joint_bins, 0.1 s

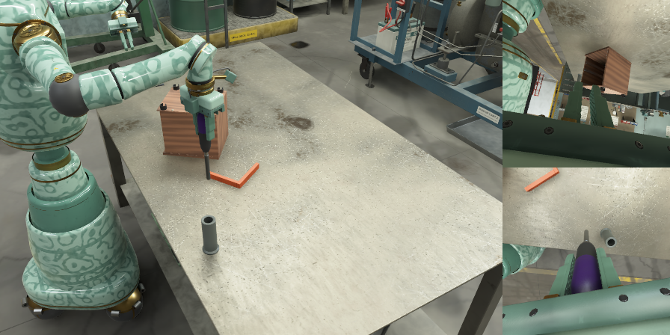R joints 107 91 -93 92 131 -120 22, 367 -578 1083, 1 0 -100, 34 -94 0, 30. L joints 27 65 -25 100 150 -95 130, 397 275 1008, -8 -82 -57, 100 -9 0, 13. Torso joints 368. Base. Camera 7 -1523 1711, 37 71 -59, 88 -47 -1

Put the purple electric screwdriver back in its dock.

126 132 129 118 125 130 113 0 128 128 128 128 128 128 128 29 128 128 128 128
